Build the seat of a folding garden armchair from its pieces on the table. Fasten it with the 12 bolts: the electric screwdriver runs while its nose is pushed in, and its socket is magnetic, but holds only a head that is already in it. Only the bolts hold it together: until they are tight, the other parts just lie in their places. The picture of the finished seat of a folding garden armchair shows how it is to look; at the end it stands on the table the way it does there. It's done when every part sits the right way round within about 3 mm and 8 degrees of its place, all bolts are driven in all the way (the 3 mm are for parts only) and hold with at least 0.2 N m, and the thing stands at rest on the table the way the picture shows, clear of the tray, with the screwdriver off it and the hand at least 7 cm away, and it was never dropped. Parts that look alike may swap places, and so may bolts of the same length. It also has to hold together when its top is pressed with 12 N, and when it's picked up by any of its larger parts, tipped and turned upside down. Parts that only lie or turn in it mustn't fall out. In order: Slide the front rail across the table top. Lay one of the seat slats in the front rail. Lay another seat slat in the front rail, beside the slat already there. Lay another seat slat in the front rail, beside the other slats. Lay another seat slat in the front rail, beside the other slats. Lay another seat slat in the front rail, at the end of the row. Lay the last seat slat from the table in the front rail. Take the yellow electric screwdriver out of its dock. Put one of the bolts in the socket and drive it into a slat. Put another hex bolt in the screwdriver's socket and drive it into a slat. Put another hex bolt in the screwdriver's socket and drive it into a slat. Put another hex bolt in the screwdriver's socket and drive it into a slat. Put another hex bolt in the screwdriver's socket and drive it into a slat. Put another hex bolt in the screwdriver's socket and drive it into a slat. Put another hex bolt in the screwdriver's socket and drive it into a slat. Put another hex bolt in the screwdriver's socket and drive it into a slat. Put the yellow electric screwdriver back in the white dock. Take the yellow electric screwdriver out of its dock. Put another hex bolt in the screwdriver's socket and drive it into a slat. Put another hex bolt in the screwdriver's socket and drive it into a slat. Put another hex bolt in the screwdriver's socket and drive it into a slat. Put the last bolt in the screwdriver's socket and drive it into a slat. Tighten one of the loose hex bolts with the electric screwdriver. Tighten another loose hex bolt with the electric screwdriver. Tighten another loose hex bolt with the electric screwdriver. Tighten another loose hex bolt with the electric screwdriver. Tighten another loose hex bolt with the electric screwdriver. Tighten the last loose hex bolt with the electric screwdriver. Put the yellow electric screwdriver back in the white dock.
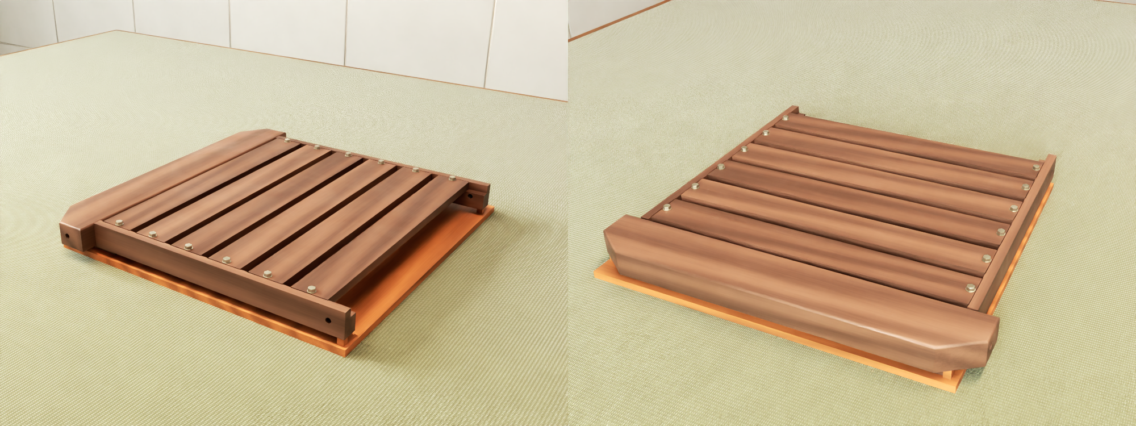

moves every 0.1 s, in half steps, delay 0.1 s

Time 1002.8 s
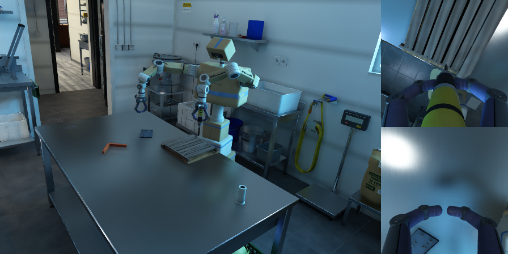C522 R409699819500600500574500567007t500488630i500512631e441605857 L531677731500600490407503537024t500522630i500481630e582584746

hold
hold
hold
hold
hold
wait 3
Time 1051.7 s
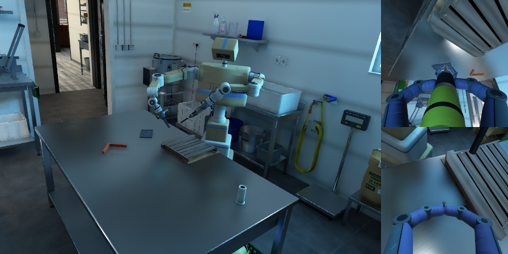C522 R476699747558581493514482403000t500492630i500506631e446621802 L518669741432572511486502401024t500522630i500481630e621613740

R539494494526536486500 L481512503515488498500
R531494497520528487500 L475514502518486498500
R519496500512518492500 L474514504513490499500
R510496501 L480512506504494500500
L490508504
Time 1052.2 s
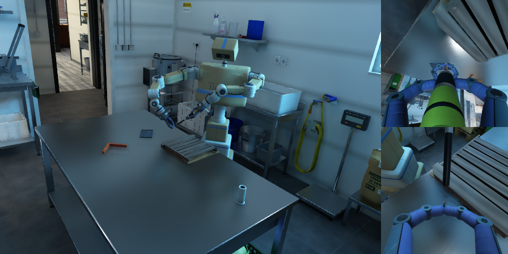C522 R483699745564576492487501401000t500492630i500506631e447625802 L512673742432572514495514401024t500522630i500481630e614615743

L499500503
L504496502500500500500
hold
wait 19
L502496503
L499500503498502501500
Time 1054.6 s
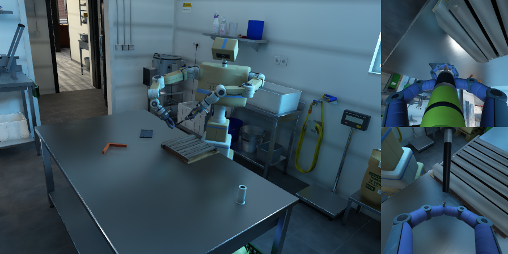C522 R483699745564576492488500401000t500492630i500506631e447626802 L511674742432572513496514401024t500522630i500481630e613616744

L495504503494506502500
L496506505493506500500
L497506507492506498500
L498506504493506500500
L498504504494504502500
